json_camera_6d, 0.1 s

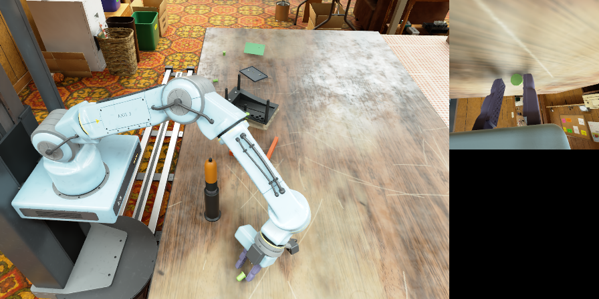R 58 295 747, -42 83 35, 61 55 -58, 28. Base. Camera 1508, 0 -72 -69
{"arm": {"position": [0.058, 0.295, 0.747], "rotation": [0.675, 0.029, 0.737, 0.605, 0.550, -0.575], "gripper": 0.028}, "base": [0.000, 0.000, 0.000]}

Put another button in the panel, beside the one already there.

{"arm": {"position": [0.057, 0.298, 0.749], "rotation": [0.675, 0.028, 0.737, 0.605, 0.550, -0.576], "gripper": 0.016}, "base": [0.000, 0.000, 0.000]}
